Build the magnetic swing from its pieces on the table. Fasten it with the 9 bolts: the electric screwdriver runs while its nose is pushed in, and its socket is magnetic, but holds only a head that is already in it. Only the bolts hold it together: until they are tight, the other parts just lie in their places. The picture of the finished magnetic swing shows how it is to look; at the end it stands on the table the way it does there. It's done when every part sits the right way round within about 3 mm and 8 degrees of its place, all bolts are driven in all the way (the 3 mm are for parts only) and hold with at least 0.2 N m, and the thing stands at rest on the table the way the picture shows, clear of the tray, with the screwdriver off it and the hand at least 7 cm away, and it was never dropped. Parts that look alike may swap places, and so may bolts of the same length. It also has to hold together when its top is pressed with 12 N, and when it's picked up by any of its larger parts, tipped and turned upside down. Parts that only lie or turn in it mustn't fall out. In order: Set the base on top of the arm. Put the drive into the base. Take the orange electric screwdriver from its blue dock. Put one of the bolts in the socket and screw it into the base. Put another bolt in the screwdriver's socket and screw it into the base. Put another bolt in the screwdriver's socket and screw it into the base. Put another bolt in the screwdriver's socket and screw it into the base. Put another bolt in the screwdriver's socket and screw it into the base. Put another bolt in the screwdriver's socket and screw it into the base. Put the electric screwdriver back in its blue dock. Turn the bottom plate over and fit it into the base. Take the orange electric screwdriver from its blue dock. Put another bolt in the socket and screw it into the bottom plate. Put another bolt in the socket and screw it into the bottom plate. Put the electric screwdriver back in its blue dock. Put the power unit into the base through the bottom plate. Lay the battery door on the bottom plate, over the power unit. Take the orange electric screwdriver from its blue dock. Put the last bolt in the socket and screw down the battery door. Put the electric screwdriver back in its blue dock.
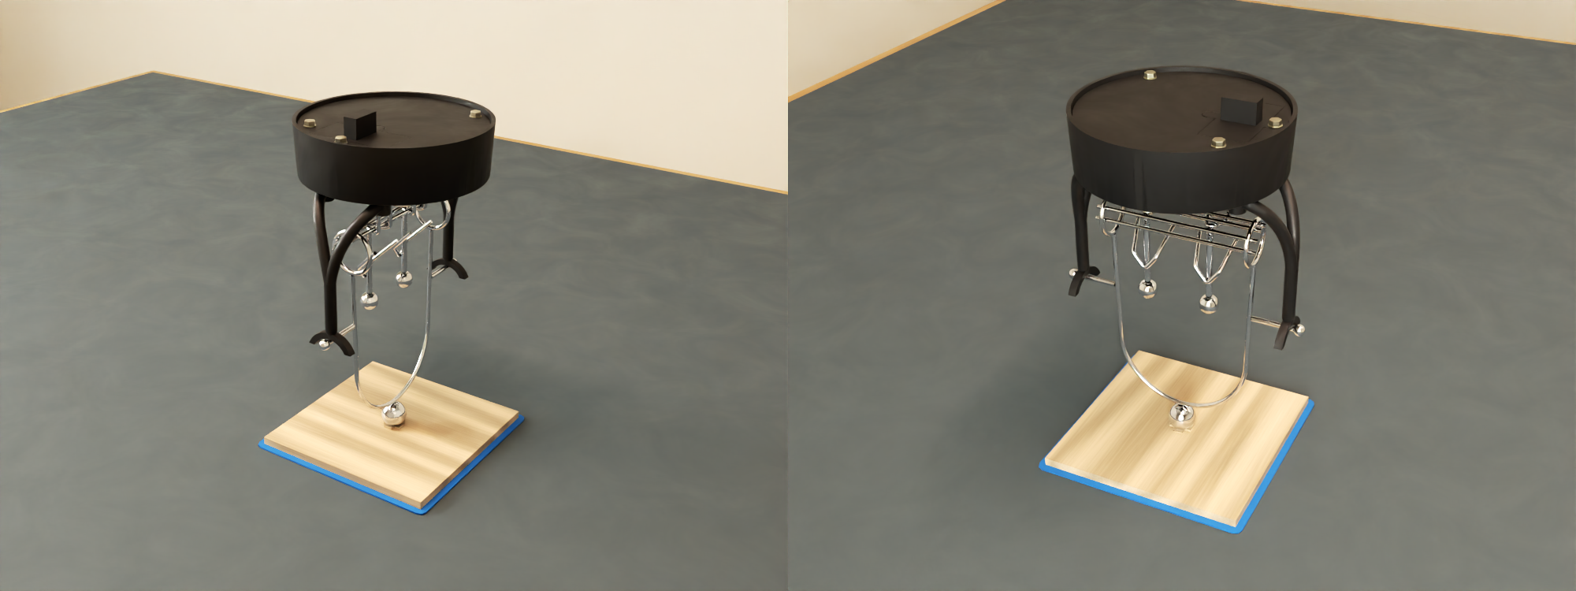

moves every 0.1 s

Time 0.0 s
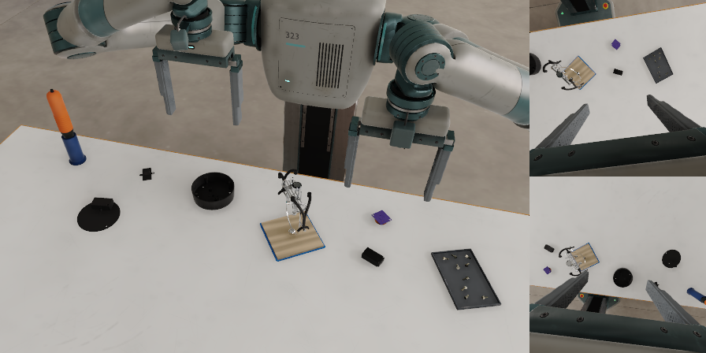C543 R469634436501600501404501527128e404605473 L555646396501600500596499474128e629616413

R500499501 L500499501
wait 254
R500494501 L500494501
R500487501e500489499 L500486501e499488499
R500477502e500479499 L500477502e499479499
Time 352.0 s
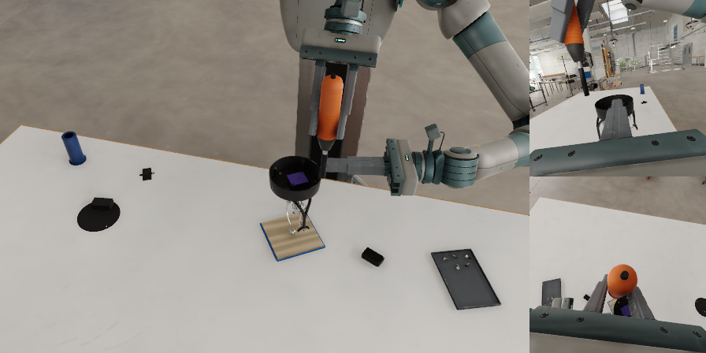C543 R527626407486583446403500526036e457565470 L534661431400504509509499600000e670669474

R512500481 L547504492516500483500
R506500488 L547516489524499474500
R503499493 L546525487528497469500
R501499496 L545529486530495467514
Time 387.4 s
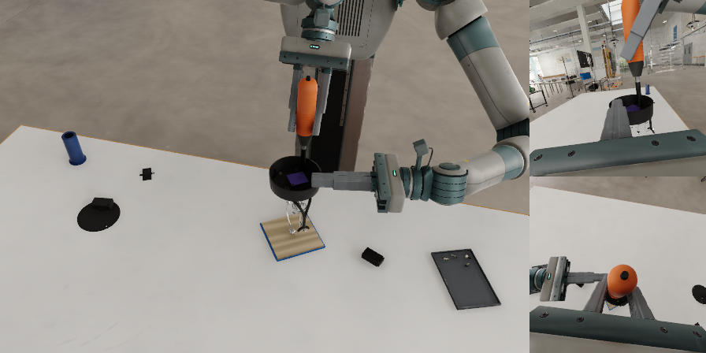C543 R518639428486583446403501526036e445569473 L524662421400503509509500600000e657674467

hold
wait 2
R500499501
R500501501e502499500
R499503501
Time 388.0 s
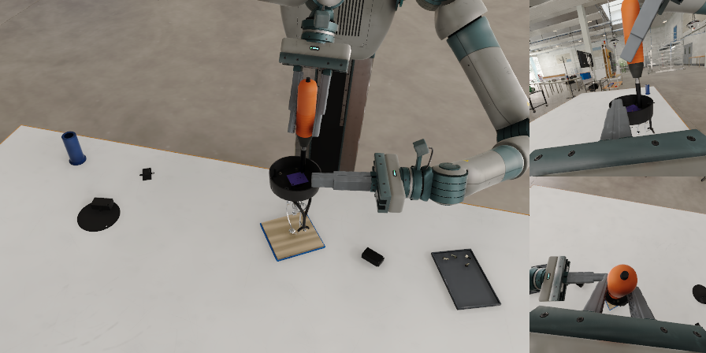C543 R518640428486583446403501526036e446569473 L524662421400503509509500600000e657674467

R499502501
R499504501
hold
R499503501
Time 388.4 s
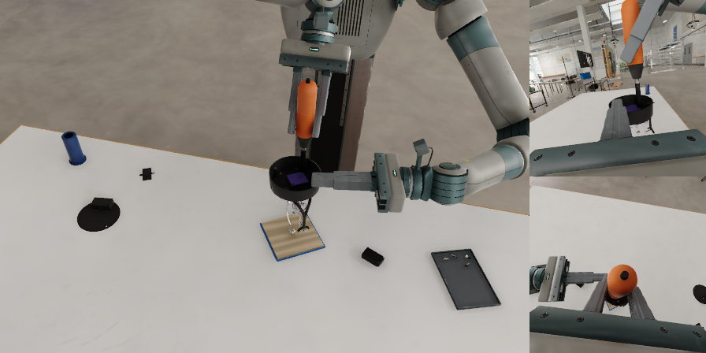C543 R518640428486583445403501526036e446569473 L524662421400503509509500600000e657674466

hold
hold
hold
hold
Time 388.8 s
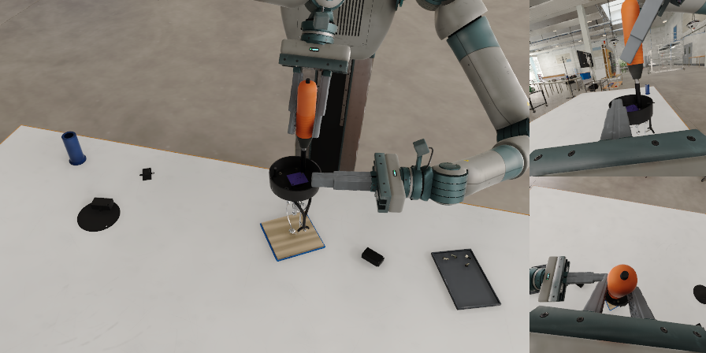C543 R518640428486583445403501526036e445569473 L524662421400503509509500600000e657674466

hold
hold
hold
hold
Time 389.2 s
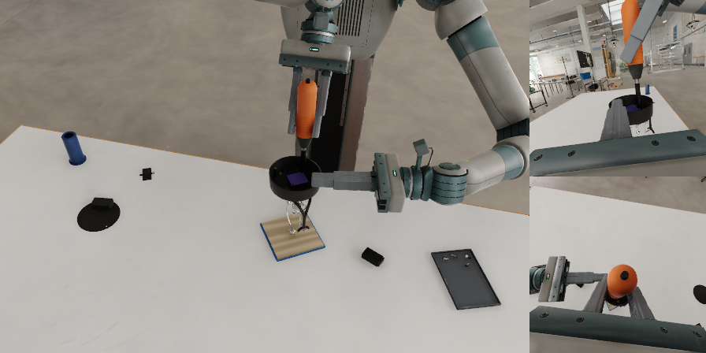C543 R518640428486583445403501526036e445569473 L524662421400503509509500600000e656674466

hold
hold
hold
hold
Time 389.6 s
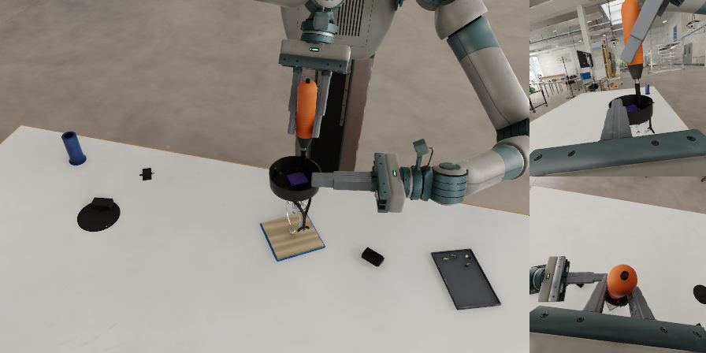C543 R518640428486582445403501526036e445569473 L524662421400503509509500600000e656674466

hold
hold
hold
hold
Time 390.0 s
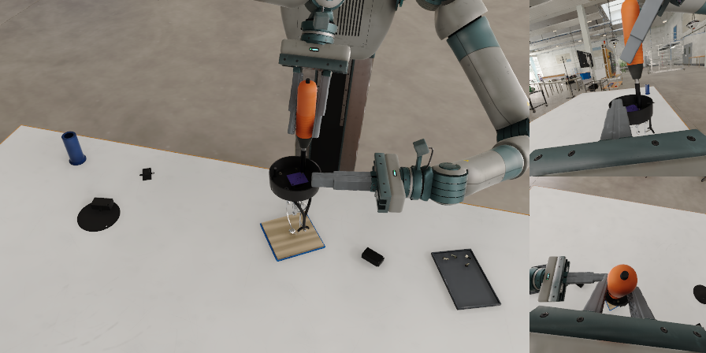C543 R518640428486583445403501526036e445569473 L524662421400503509509500600000e656674466

R499503502
hold
hold
hold
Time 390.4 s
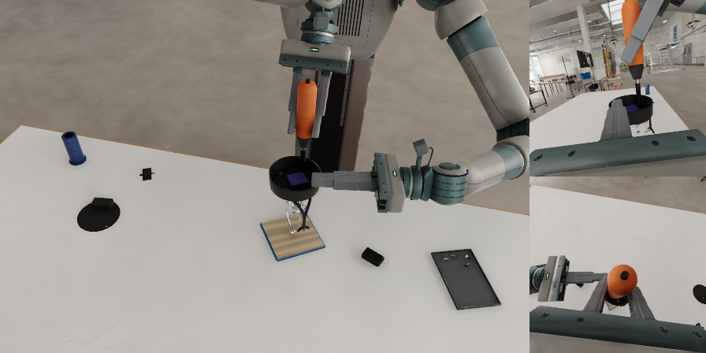C543 R518641428486583445403500526036e446569473 L524662421400503509509500600000e656674466

hold
R499502501500500500500
hold
hold
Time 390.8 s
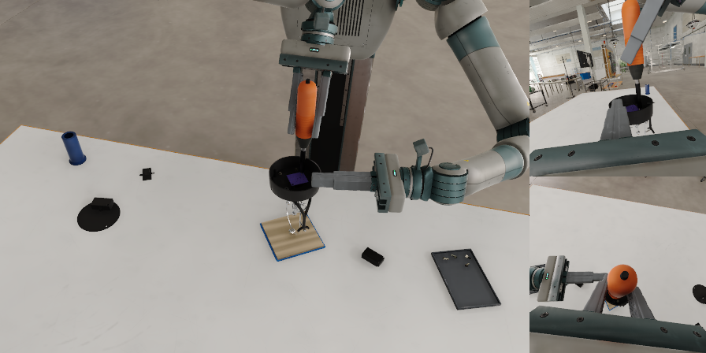C543 R518641428486583445403500526036e446569473 L524662421400503509509500600000e657674466

hold
hold
hold
hold
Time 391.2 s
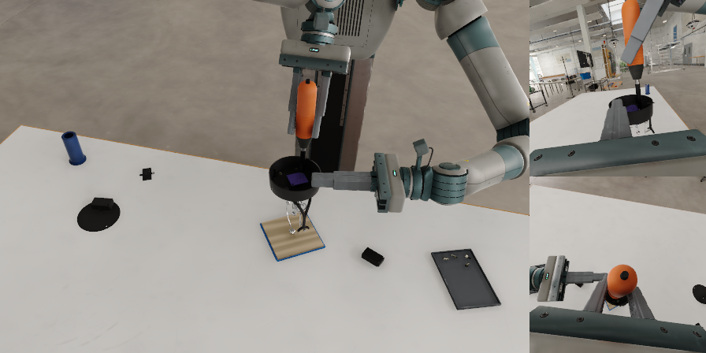C543 R518641428486583445403500526036e446569473 L524662421400503509509500600000e657674466

hold
hold
hold
hold
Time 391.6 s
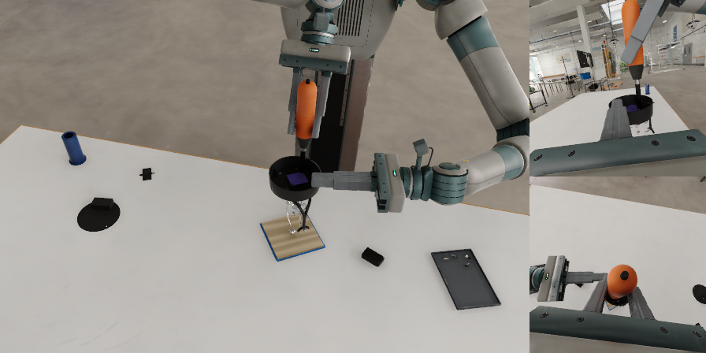C543 R518641428486583445403500526036e446569473 L524662421400503509509500600000e657674466

hold
hold
hold
hold
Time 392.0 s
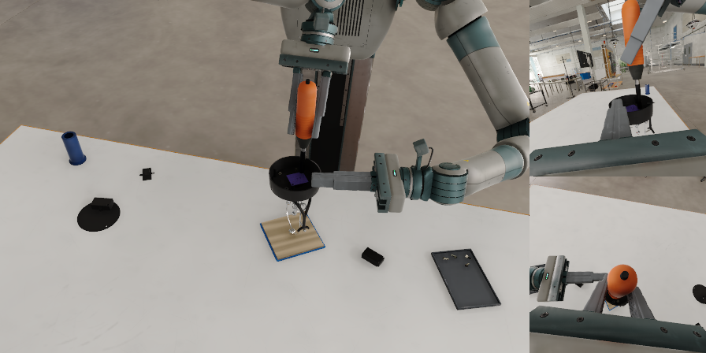C543 R518641428486583445403500526036e446569473 L524662421400503509509500600000e657674466

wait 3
R500502501
hold
hold
R499502501
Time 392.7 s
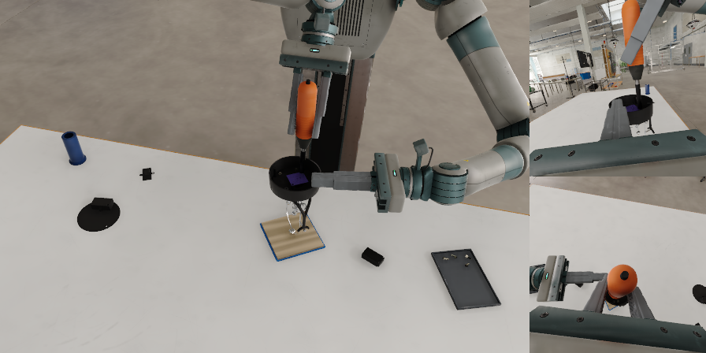C543 R518641428486583446403500526036e446569473 L524662421400503509509500600000e657674466

hold
hold
hold
R499502501
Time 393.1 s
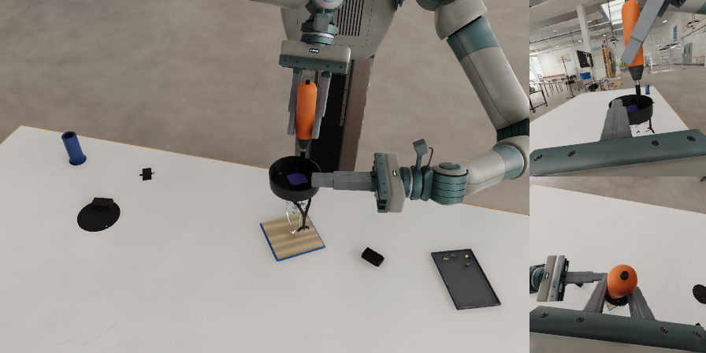C543 R518641428486583446403500526036e446569473 L524662421400503509509500600000e657674466

hold
R500502501
R500502501
hold
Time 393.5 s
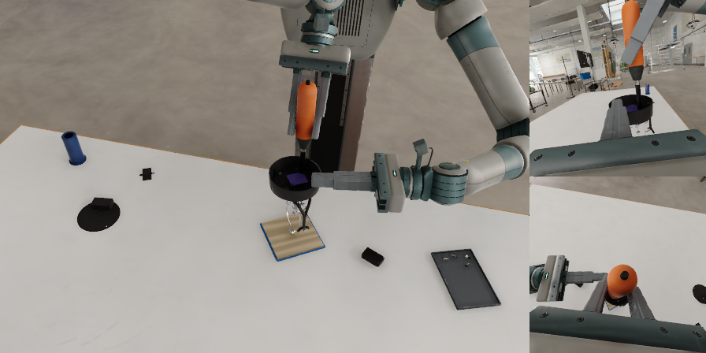C543 R518641428486583446403500526036e446569473 L524662421400503509509500600000e657674466

hold
R499502501
hold
R500502501
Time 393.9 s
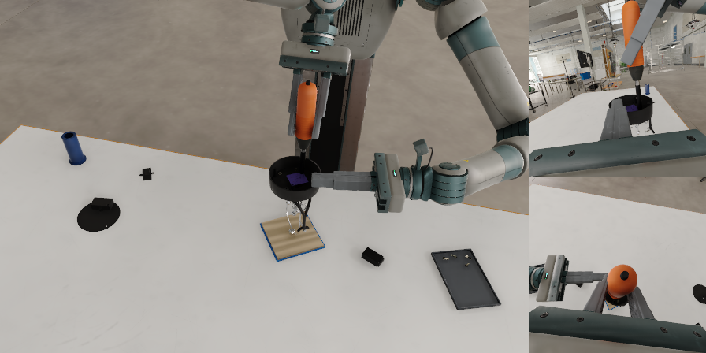C543 R518641428486583446403500526036e446569473 L524662421400503509509500600000e657674466

R500502501
hold
R499502501
hold
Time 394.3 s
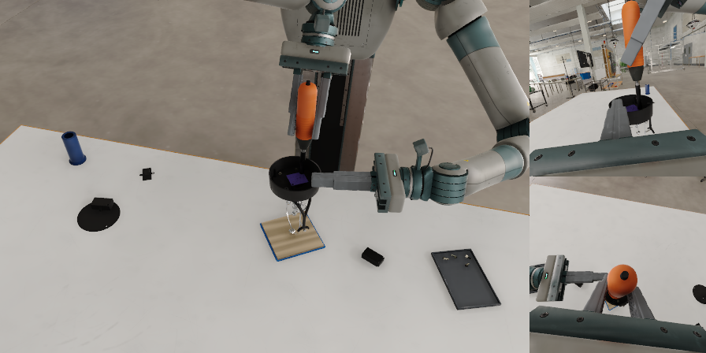C543 R518641428486583446403500526036e446569473 L524662421400503509509500600000e657674466

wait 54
R500501501 L500501501
R500500501
R500499501
R499498501
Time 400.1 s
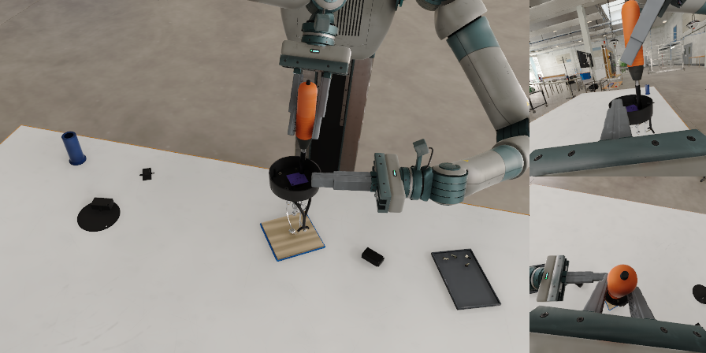C543 R518641428486583446403500526036e446569473 L524662421400503509509500600000e656674467

R499497501
R499496501
R499494501
R499491501
